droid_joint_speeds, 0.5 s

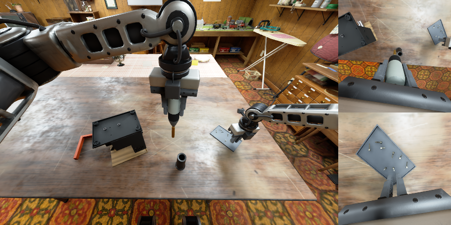R joints 86 57 -122 91 -93 54 28, 426 -341 43, 0 0 -100, 14 -99 0, 11. L joints 97 13 -80 101 -80 99 81, 361 -14 326, -2 -1 -100, -15 -99 1, 37. Torso joints 452. Base. Head 0 46. Camera 121 0 566, 70 0 -72, 0 -100 0

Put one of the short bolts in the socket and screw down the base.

[0.06, -0.01, -0.07, 0.01, 0.03, -0.02, 0.00, 0.90, 0.25, 0.06, -0.05, -0.42, 0.14, 0.11, -0.18, 0.76, -0.005, 0.000, 0.000, 0.000, 0.00, 0.00]
